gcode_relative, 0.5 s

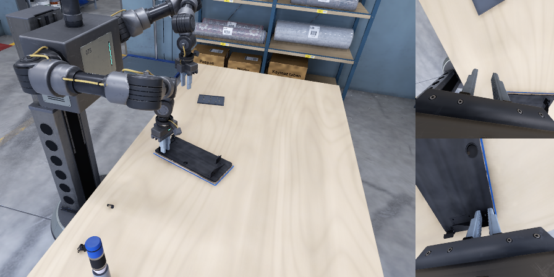R 418 -61 795, -1 0 -100, -34 -94 0, 15. L 401 270 932, 0 0 -100, 87 -50 0, 31. Base. Camera 796 -983 1575, -17 79 -59, 97 25 6

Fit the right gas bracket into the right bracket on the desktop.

T1 G91 G1 X-0.4 Y0.8 Z25.7
